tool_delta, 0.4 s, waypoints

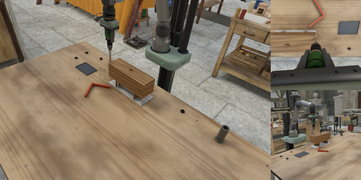R -122 537 1095, 0 100 0, -77 0 64, 33. Base. Camera 1620, 4 65 76, 100 -6 0

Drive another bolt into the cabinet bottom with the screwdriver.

R501503489500500500467
